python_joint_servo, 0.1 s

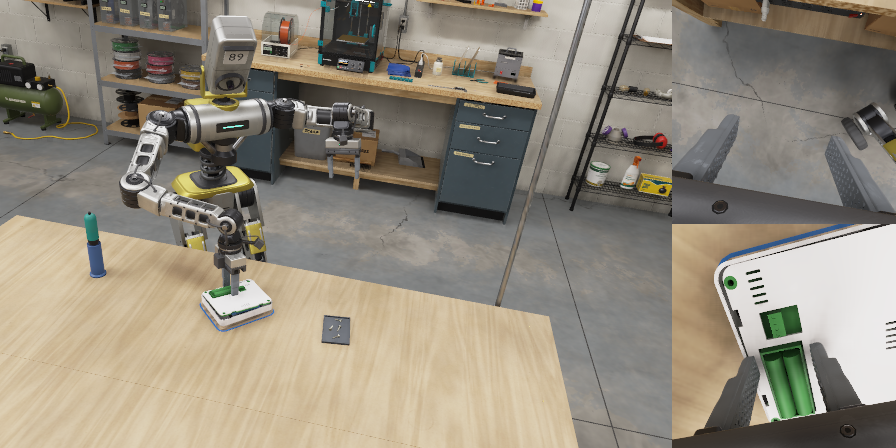R joints 71 35 -82 80 70 -82 -46, 527 -197 52, 9 -4 -99, 100 2 9, 46. L joints 78 69 -56 125 90 -105 6, 380 281 266, 21 0 -98, -72 -67 -16, 77. Torso joints 382. Base. Camera 1744 -741 1036, -70 52 -49, 55 83 9
right.servo_j([1.237, 0.610, -1.438, 1.400, 1.217, -1.425, -0.795])
right.gripper.move(0.046)
left.servo_j([1.362, 1.196, -0.973, 2.177, 1.562, -1.828, 0.102])
left.gripper.move(0.077)
torso.move(0.382)
base.move(0.000, 0.000, 0.000)

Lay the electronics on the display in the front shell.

right.servo_j([1.233, 0.610, -1.439, 1.394, 1.216, -1.418, -0.799])
right.gripper.move(0.026)
left.servo_j([1.362, 1.195, -0.974, 2.175, 1.561, -1.828, 0.101])
